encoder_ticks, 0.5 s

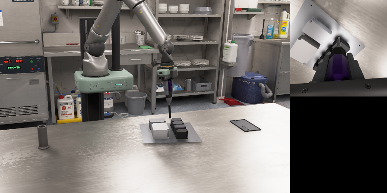R joints -23 32 19 114 -21 31 24, 427 304 186, 10 6 -99, -53 85 0, 31. Torso joints 582. Base. Camera 1755 -285 595, -90 31 -29, 32 95 2
1785,2413,2260,3343,1815,2396,2326,31,582,0,0,2048

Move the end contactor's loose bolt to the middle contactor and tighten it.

1765,2458,2236,3335,1793,2358,2340,21,582,0,0,2048
